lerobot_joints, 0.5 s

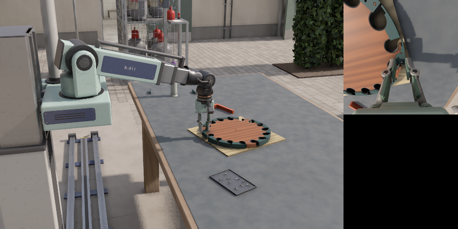R joints -13 74 46 46 0 -73 102, 569 118 47, 1 0 -100, -100 -2 -1, 20. Torso joints 695. Base. Camera 83 -1375 728, 21 91 -37, 97 -22 -1
{"j1.pos": -13.1, "j2.pos": 74.1, "j3.pos": 45.7, "j4.pos": 45.6, "j5.pos": 0.1, "j6.pos": -73.2, "j7.pos": 102.0, "grip.pos": 21, "t1.pos": 695.0, "forward.pos": 0.0, "left.pos": 0.0, "turn_left.pos": 0.0}

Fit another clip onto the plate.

{"j1.pos": -12.8, "j2.pos": 73.9, "j3.pos": 47.0, "j4.pos": 46.9, "j5.pos": 0.4, "j6.pos": -72.6, "j7.pos": 101.0, "grip.pos": 17, "t1.pos": 695.0, "forward.pos": 0.0, "left.pos": 0.2, "turn_left.pos": 0.0}
